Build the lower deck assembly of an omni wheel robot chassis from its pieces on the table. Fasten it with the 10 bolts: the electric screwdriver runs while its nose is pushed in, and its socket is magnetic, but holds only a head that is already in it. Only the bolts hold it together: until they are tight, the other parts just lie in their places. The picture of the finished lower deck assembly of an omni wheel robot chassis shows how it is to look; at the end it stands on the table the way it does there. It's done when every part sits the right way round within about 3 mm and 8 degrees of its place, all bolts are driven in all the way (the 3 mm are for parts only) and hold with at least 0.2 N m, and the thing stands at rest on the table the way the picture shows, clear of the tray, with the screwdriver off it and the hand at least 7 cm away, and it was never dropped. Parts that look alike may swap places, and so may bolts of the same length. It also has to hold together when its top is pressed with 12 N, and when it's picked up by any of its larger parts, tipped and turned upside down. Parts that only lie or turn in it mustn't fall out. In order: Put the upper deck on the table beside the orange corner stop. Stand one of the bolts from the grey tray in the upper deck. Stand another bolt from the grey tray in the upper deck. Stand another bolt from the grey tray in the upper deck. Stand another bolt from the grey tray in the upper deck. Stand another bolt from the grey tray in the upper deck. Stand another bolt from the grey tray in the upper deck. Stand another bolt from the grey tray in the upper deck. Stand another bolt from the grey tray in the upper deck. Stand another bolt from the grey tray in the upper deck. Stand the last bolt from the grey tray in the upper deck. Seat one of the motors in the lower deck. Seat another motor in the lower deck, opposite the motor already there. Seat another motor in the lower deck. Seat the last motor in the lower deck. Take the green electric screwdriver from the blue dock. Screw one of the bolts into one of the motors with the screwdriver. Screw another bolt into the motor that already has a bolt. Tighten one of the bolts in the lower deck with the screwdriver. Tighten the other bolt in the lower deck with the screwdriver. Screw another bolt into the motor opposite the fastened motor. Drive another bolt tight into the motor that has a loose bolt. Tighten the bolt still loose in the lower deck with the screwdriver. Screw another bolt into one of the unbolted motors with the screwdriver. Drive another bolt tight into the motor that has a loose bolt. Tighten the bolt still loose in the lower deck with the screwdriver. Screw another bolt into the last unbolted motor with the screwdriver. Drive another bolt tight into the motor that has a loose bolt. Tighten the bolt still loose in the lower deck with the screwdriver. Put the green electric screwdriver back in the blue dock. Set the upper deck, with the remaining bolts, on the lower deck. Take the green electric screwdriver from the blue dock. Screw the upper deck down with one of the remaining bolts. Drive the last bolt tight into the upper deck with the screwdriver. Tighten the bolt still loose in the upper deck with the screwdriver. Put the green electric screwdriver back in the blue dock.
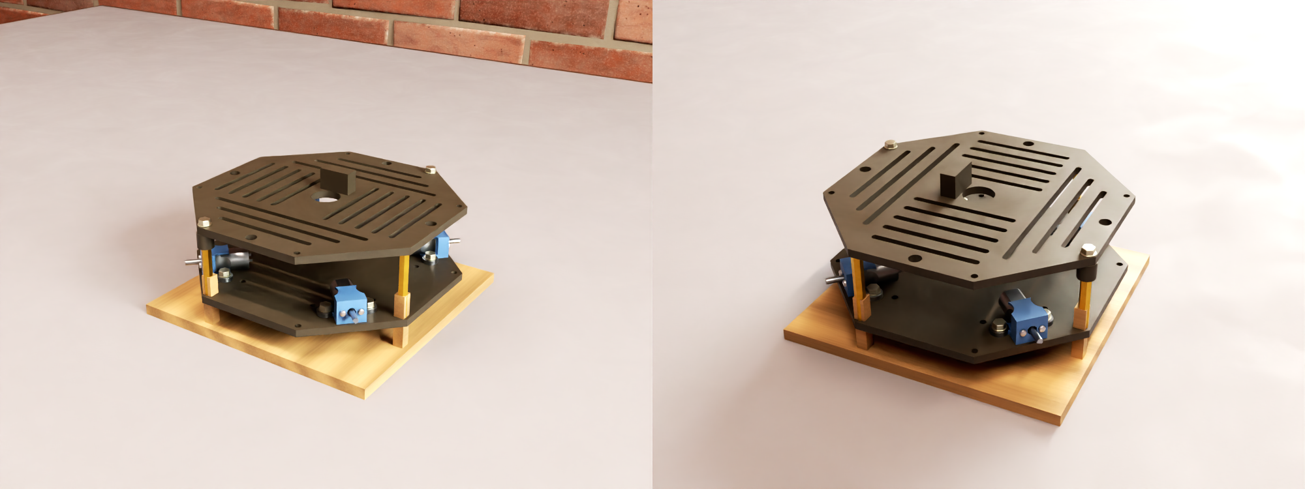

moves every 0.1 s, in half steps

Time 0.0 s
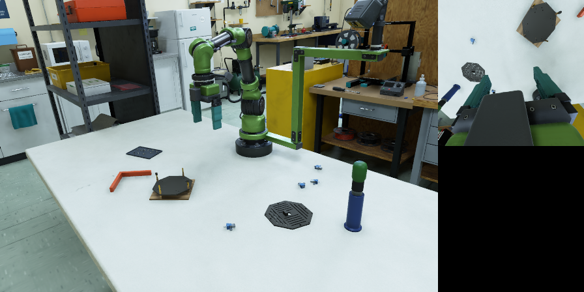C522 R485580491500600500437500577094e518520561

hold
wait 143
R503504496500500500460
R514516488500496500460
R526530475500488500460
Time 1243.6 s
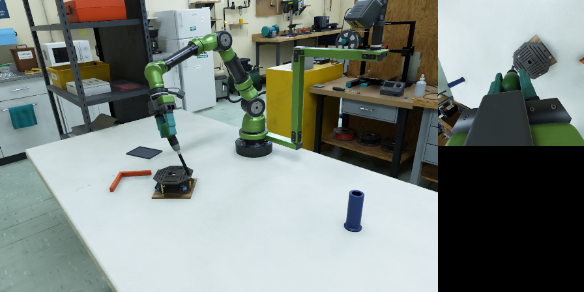C522 R450592505518590460427539556036e499522575

hold
hold
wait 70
R494486503503500505500
R485470506505500509500
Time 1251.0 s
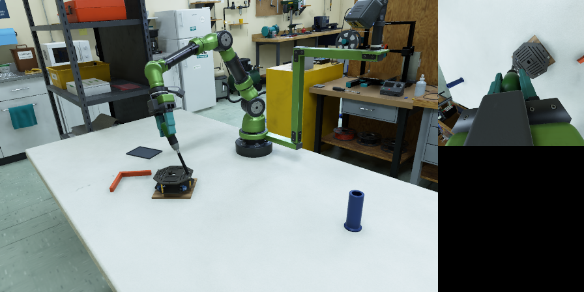C522 R449590505516591462426537556036e499522575

R465462517509498521500
R441464532517494535500
R432472539520494541500
R434484537518494541500
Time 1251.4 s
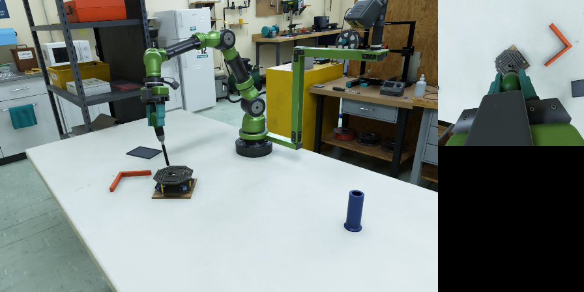C522 R437584512494596474418510556036e502521575

R454502524512496528500
R478518513507500511500
R494518503
hold
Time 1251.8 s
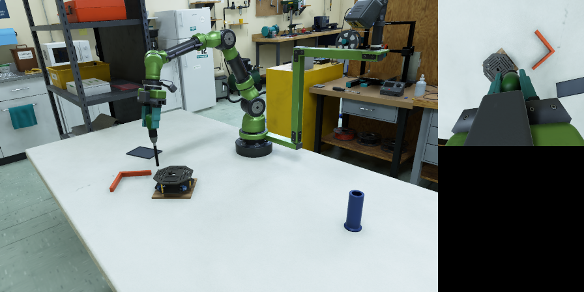C522 R433587515485597478417500556036e502521574

hold
hold
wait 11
R500504502
R500514502
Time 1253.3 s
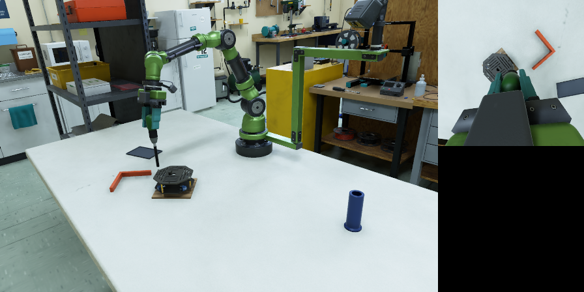C522 R433588515486597478417500556036e502521574

R500518502
R500512500
hold
hold
hold
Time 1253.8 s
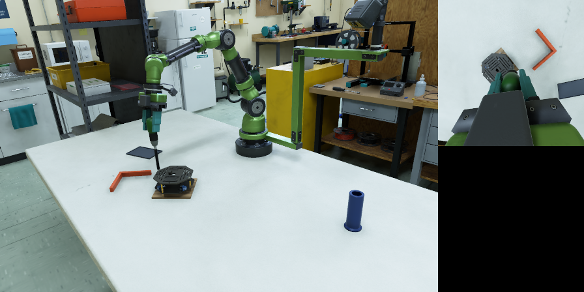C522 R433590515486597478417500556036e502521574

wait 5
R500500500
R500508500
R500516500
R500514500
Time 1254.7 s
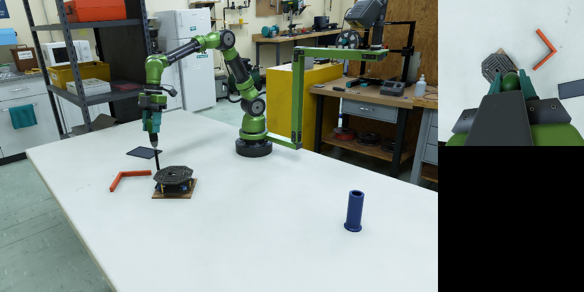C522 R433591515486596478417500556036e501521574

hold
hold
hold
hold
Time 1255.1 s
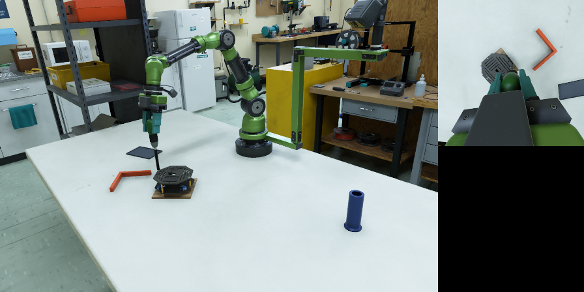C522 R433591515486597478417500556036e501521574

hold
hold
hold
hold
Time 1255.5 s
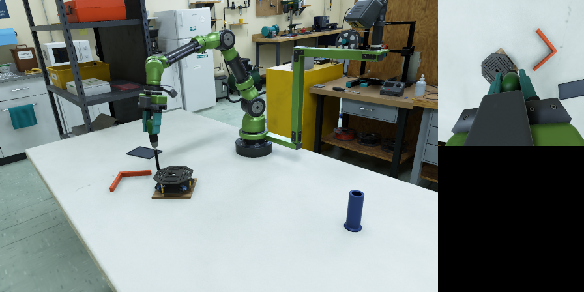C522 R433592515486596478417500556036e501521574

hold
hold
R502508502
R502510502
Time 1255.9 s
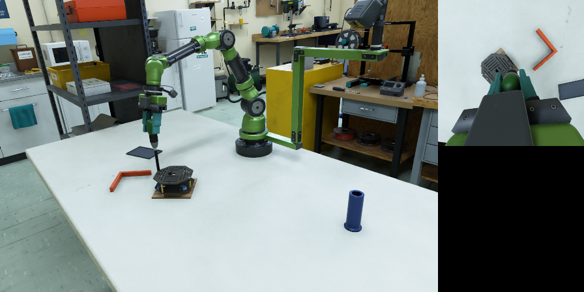C522 R433592515485596478417500556036e501521574

R500512500
R500510500
hold
hold
